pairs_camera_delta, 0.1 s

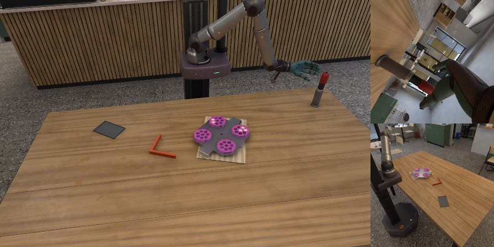R 700 -260 1408, 72 52 -47, 69 -44 57, 96, tips 15 -12 123, 21 103 125, 4 106 125, -12 107 122, -28 104 102. Base. Camera 877, -4 -78 -62

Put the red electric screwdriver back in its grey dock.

done
